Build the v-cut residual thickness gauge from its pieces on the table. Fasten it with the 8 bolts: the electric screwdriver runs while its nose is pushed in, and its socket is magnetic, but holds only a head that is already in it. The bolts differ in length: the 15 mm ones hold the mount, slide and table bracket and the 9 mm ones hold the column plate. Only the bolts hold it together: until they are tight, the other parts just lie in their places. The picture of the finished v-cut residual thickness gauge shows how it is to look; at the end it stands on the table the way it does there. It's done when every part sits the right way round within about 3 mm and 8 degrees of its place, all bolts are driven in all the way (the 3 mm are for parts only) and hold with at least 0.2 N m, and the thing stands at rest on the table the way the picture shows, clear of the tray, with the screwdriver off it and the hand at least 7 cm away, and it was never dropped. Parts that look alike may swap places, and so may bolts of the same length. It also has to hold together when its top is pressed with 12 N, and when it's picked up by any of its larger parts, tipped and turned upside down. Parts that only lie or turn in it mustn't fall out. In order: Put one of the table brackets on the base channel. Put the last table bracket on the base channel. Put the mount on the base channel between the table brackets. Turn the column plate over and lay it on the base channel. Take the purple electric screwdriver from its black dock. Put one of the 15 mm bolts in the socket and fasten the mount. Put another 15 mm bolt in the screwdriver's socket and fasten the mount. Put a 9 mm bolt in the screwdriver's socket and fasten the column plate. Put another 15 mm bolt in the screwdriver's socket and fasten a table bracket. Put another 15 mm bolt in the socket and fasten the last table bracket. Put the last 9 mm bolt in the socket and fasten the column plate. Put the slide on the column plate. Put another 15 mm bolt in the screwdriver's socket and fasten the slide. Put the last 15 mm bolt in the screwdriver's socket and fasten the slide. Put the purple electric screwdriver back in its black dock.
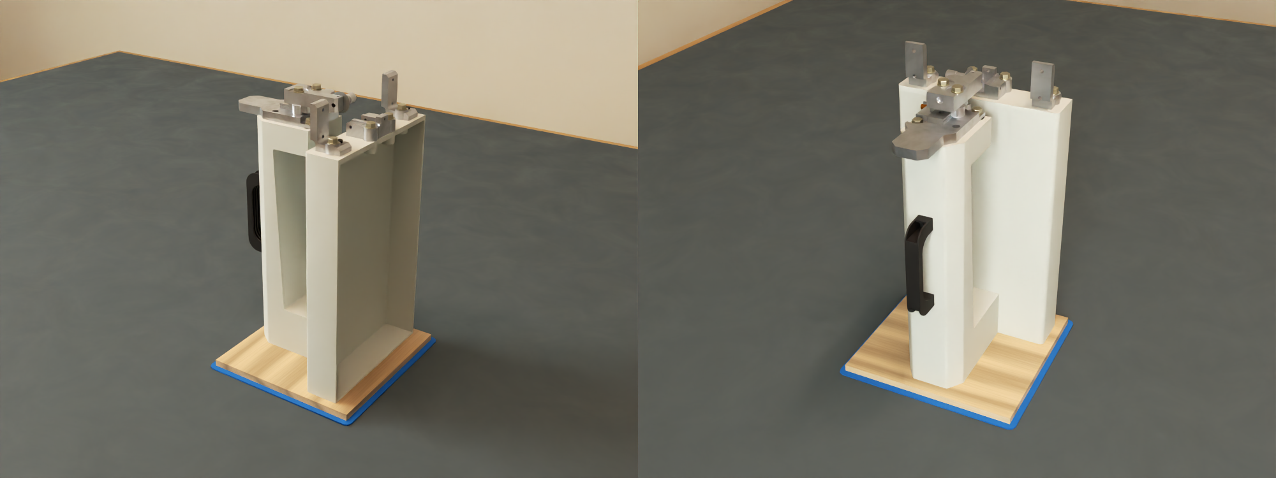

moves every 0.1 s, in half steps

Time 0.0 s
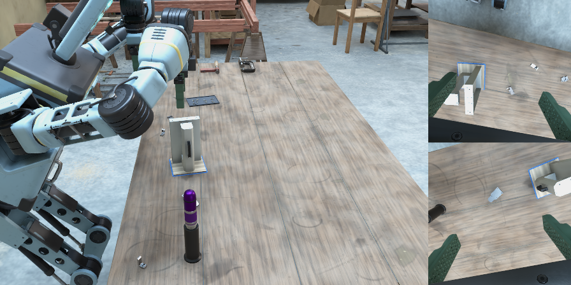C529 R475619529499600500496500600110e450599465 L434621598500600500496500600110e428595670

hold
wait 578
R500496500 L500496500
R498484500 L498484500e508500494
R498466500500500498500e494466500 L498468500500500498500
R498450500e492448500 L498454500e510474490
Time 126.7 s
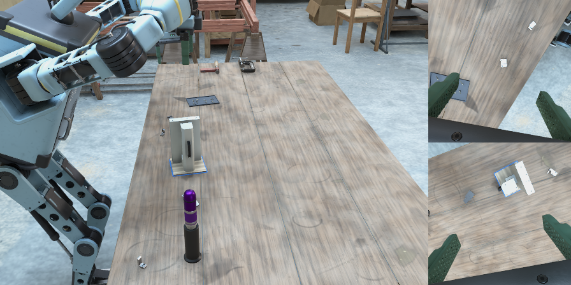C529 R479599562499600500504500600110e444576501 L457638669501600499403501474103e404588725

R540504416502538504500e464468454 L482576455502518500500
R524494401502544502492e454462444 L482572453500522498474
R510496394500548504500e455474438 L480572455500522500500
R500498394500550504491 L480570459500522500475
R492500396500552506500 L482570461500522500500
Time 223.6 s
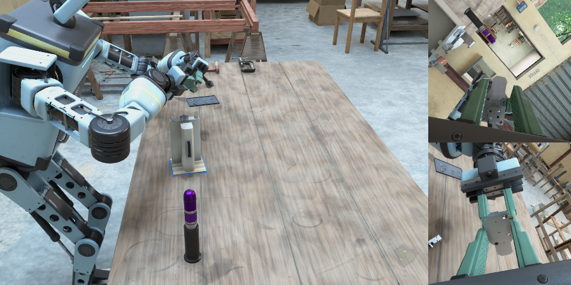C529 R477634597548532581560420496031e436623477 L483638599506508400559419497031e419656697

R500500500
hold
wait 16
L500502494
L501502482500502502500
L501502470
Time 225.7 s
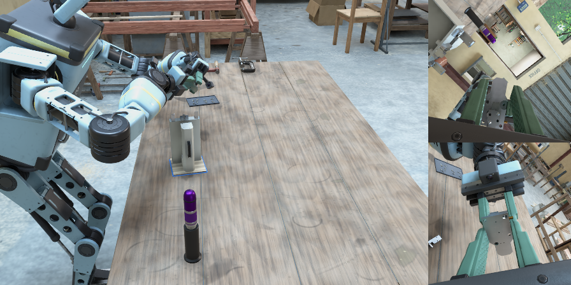C529 R477634597548532581560420496031e436623477 L483638597505507400559419497031e420656695

L501502466500502502500
L501504472
L501502480
L501502488
hold
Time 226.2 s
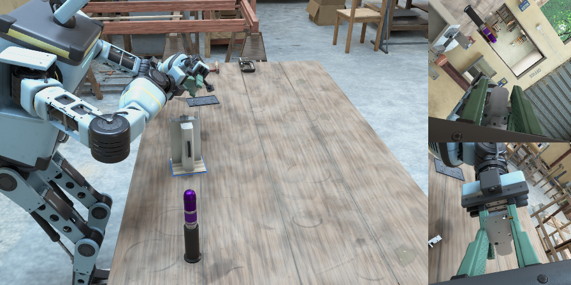C529 R477634597548532581560420496031e436623477 L483639591504507400560420496031e423657691

hold
L500500500500500500469
hold
hold
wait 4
R502498500502500498500
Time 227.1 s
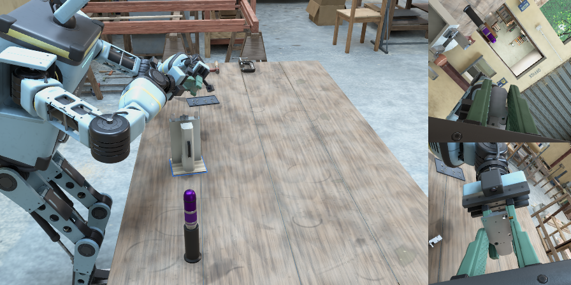C529 R477634597548532582560420497031e436623477 L483638591504507400560420497022e423657691

hold
hold
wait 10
R502498500500500500514
R502498500500500500507
R500500500
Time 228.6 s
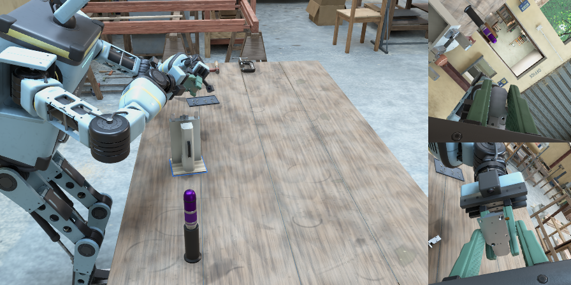C529 R477634597548532582559420496038e436623477 L483639591504508400560420496022e423657691

R498502500
hold
R496498494
R493496488
R487492479
R485490471
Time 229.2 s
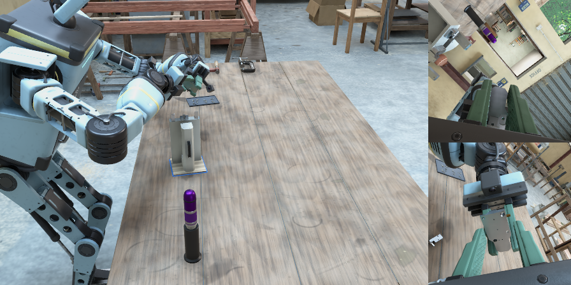C529 R476633595548532582559420496038e434622474 L483639591504507400560420496022e423657691

R488492459496500502500
R494498446494502506500
R501504426488502511500 L498504490506502488500
R508510408483502515503e444436446 L497510480515502473500
R512512396481502517500 L495516468524504455500
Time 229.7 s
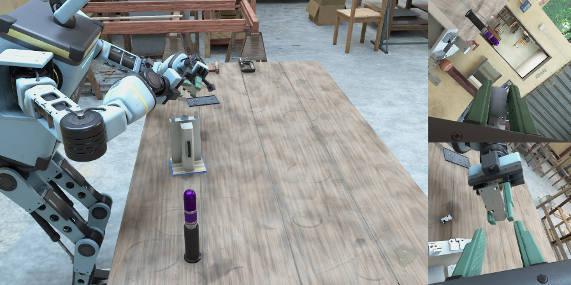C529 R475633578547542578565424502041e423612462 L483640589504512401552415492022e424656691

R510514394479502519504 L494522464530508441500
R508512394477502519500 L494522462535514433500
R508514396475504521503 L494524462539518432500
R508514396475504521500 L494524464541524432500
R508512394475504523503 L495524466541528432500
